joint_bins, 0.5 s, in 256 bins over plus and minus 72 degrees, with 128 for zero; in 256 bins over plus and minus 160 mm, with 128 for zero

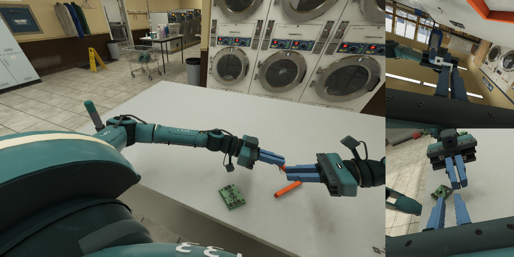R joints 73 30 -82 74 140 -68 100, 481 -5 134, -32 84 -43, 95 31 -8, 18. L joints 54 49 -76 101 -14 22 82, 494 35 150, 31 -95 -7, 95 31 -9, 6. Torso joints 324. Base. Head 39 38. Camera 96 55 505, 61 50 -61, 64 -77 0

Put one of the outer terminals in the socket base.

128 127 126 129 129 131 127 43 128 128 128 128 128 128 128 15 128 128 128 128 128 128
